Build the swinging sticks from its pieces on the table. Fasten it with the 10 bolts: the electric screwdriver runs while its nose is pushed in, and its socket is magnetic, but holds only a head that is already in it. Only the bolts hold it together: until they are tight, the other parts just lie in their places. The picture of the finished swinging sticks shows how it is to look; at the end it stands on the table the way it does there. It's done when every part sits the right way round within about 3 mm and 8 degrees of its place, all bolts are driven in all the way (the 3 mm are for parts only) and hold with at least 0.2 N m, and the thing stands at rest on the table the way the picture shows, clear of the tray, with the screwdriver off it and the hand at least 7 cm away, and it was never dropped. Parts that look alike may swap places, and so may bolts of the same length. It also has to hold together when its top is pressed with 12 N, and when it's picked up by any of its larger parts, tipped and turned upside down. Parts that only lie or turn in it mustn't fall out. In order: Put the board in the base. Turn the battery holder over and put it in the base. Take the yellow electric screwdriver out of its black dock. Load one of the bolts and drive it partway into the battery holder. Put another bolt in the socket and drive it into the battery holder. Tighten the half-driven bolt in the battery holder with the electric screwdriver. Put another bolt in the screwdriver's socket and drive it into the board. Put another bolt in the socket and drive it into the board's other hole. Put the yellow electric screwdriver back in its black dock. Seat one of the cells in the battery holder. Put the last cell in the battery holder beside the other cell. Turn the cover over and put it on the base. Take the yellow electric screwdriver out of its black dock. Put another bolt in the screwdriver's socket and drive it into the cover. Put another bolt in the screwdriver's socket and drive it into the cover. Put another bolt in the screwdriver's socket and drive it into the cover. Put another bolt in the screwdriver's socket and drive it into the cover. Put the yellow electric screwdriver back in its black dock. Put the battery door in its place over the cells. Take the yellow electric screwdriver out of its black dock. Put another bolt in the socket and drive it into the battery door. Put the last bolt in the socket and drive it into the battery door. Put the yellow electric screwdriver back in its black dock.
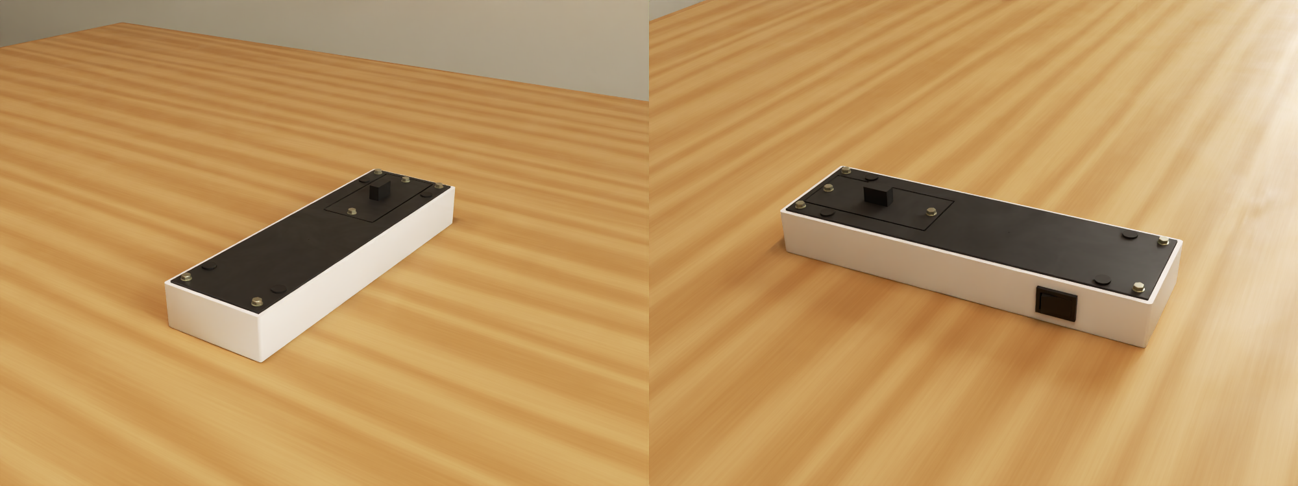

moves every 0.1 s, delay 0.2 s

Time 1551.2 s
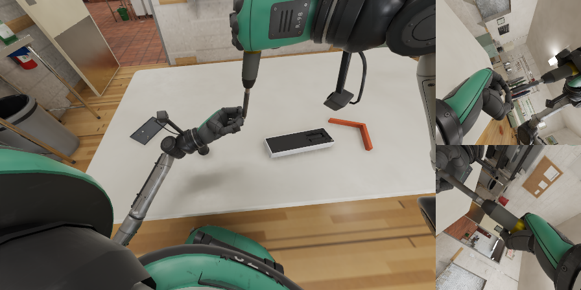C555 R508521332476511596403507475000t537565601i520535571m505534570r491531566l478530563e593566256 L513565316585464462459499409000t517462606i519449608m506457570r490459562l479461556e428601237 E520546

R500500500
hold
hold
hold
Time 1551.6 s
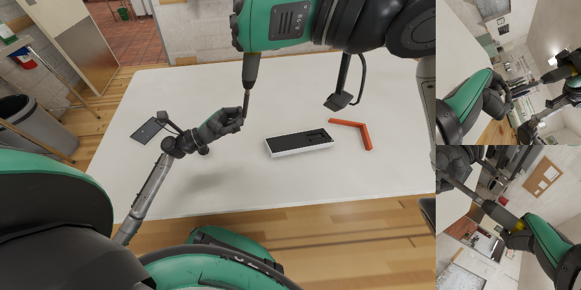C555 R508521332476511596403507475000t537565601i520535571m505534570r491531566l478530563e593566256 L513565316585464462459499409000t517462606i519449608m506457570r490459562l479461556e428601237 E520546

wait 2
Rt497505498r499512486
hold
Lt501499500
Li500501499
Lm500500501r500500501
Ll500500501
hold
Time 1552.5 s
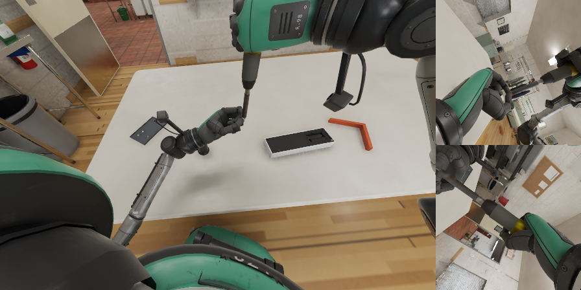C555 R508521332476511596403507475000t536565602i520535571m505534570r491531566l478530563e593566256 L513565316585464462459499409000t517462606i519449608m506457570r490459562l479461556e428601237 E520546

Lt500499500
Lm500500501
Ri501509486m500511486 Lr500500501
hold
R500498500
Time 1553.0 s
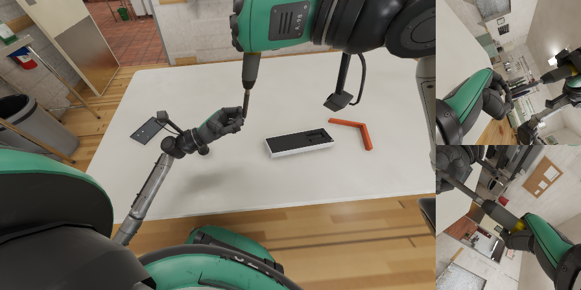C555 R508521332476511596403507475000t536565602i520535571m505534570r491531566l478530563e593566256 L513565316585464462459499409000t517462606i519448608m506457571r490459563l479461557e428601237 E520546

R500495500
R499491500
R499488499
R500489499
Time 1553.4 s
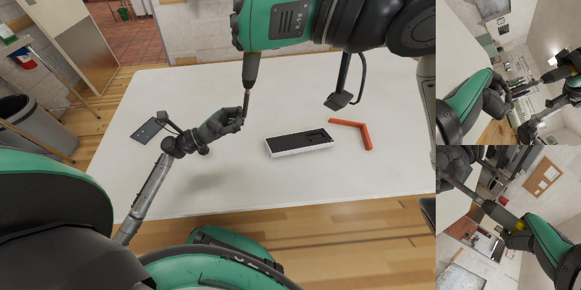C555 R508520332476511596403507475000t536565602i519535571m506534570r491531566l478530563e593566257 L513565316585464462459499409000t517461606i519448608m506457571r490459564l479461557e428601237 E520546

R500491500
R500495500 L500500500
Ri502509486
Rm499511487
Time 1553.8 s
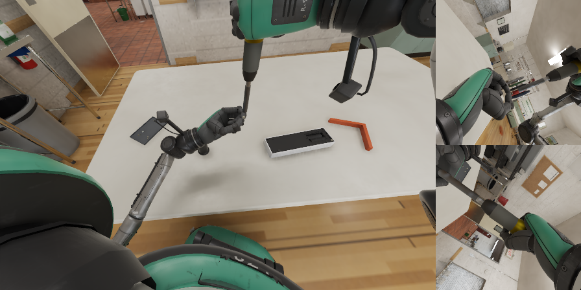C555 R508516332476510596403508475000t536565602i519535571m506534570r491531566l478530563e593564259 L513565316585464462459499409000t517461606i519448608m506457571r490459564l479461557e428601237 E520546

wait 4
Rm500511487
Rr498512486
hold
hold
hold
Rt498506496 Lt500499499r500500499
Li500502499m500499499
Ll500500499
Lr500500499
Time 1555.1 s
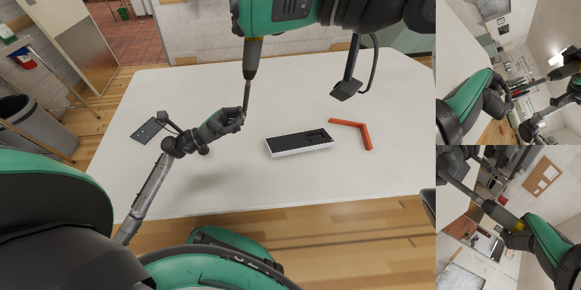C555 R508516332476510596403507475000t536565602i520535571m505534570r491531566l478530563e593563259 L513565316585464462459499409000t517461606i519448608m506457571r490459564l479461557e428601237 E520546

hold
hold
hold
Rt498505497
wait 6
Rr499512485
hold
hold
Lt501498500
hold
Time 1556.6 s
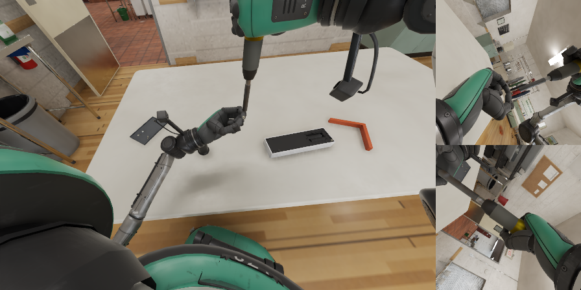C555 R508516332476510596403507475000t537565601i520535571m505534570r491531565l478530563e593563259 L513565316585464462459499409000t517462606i519449608m507456570r490459562l478461556e428601237 E520546

hold
Rr499512486 Lt500499499
Rt497505497
hold
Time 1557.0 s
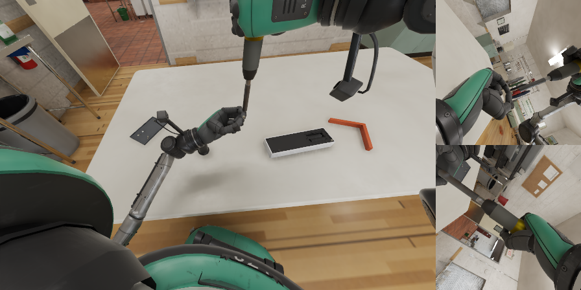C555 R508516332476510596403507475000t537565601i520535571m505534570r491531565l478530563e593563259 L513565316585464462459499409000t518461607i519448608m507456570r490459562l478461556e428601237 E520546

hold
hold
Rm500511488r498512486
hold
hold
Ri501509486
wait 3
R500501499 L500500499501500501500
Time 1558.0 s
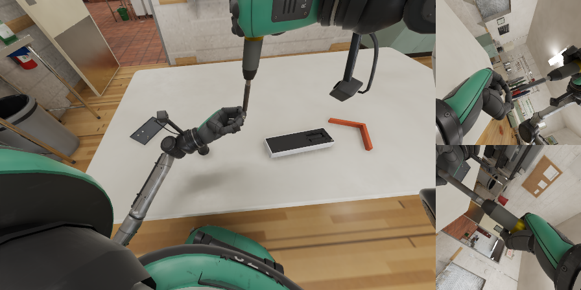C555 R508516332476510596403507475000t536565601i519535571m506534570r491531565l478530563e593563259 L513565316585464462459499409000t518462606i519449608m507456570r490459562l478461556e428601237 E520546

R500503499m499511487 L500499500502500503500
R500506499 L499499500503500504500
R500507499 L499499500503500505500
R500507499 L499499500503500504500
R500504499i502509486 L499499500503500503500
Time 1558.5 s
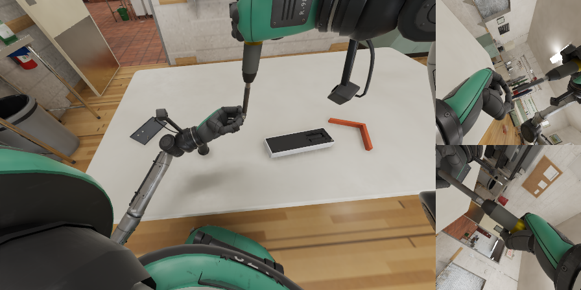C555 R508518332476511596403507475000t536565601i519535571m505534570r491531565l478530563e593564258 L513565316586468461459500409000t518462606i519449608m507456570r490459562l478461556e427600238 E520546

Rt497506497 L500499500502500502500
R500500500 L500499500
hold
hold
